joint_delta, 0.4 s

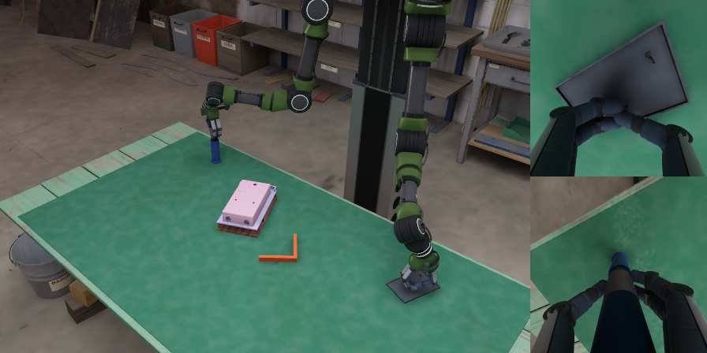R joints 46 3 98 -37 -83 -119, 323 -578 148, -4 -1 -100, 34 94 -2, 26, tips 0 -21 144, 12 23 146, -12 21 146. L joints 32 13 64 -35 -77 -77, 443 503 11, 11 -4 -99, -58 81 -10, 0, tips 0 3 128, 12 -3 130, -12 -3 130. Torso joints 734. Base. Camera 1633 961 1231, -61 -57 -55, -68 73 -1

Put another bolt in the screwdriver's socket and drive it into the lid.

R500527615505386415485t500518493i500483494m500485495 L499461595567444531500t500496498i500504498m500503498 B500500500
